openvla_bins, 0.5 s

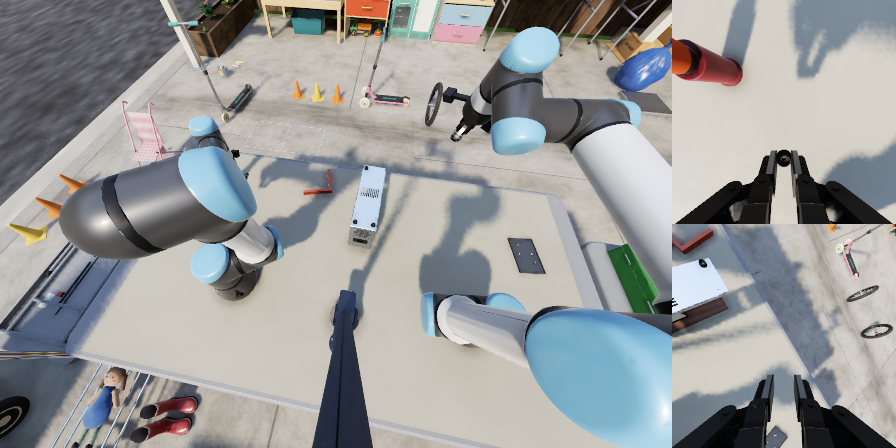R 365 -272 660, 12 8 99, 63 -78 -1, 22. L -399 -155 914, -1 49 87, 100 8 -4, 15. Camera 846, 0 -49 -87

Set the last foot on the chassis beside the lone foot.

219 153 114 170 130 180 66 220 114 114 127 136 141 1
